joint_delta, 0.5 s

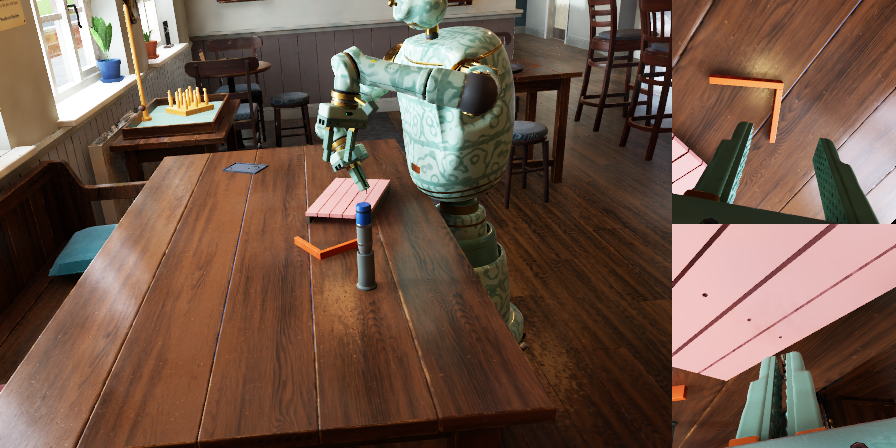R joints 60 20 -68 111 104 -93 -8, 353 54 83, -25 52 -82, -91 -42 0, 6. L joints 115 63 -89 108 128 -112 2, 514 321 271, 21 0 -98, 96 17 21, 47. Torso joints 260. Base. Camera 937 1638 683, -27 -88 -39, -95 32 -6

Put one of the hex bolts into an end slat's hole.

R488475484462490505492494 B500500500
